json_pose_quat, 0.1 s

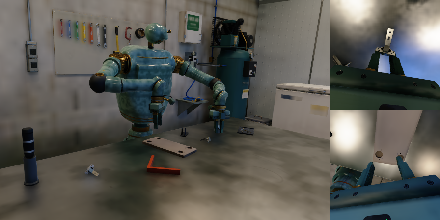R 404 -187 98, 3 2 -100, 53 -85 -1, 55. L 529 187 31, 9 -5 -100, 43 90 -1, 24. Base. Camera 1355 -1001 447, -72 66 -21, 66 75 4
{"right": {"position": [0.404, -0.187, 0.098], "rotation": [0.008, -0.961, -0.275, -0.017], "gripper": 0.055}, "left": {"position": [0.529, 0.187, 0.031], "rotation": [0.047, 0.219, 0.974, -0.014], "gripper": 0.024}, "base": [0.000, 0.000, 0.000]}

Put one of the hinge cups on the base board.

{"right": {"position": [0.408, -0.172, 0.109], "rotation": [0.012, -0.893, -0.448, -0.038]}, "left": {"position": [0.526, 0.178, 0.053], "rotation": [0.039, 0.185, 0.981, -0.041], "gripper": 0.000}}
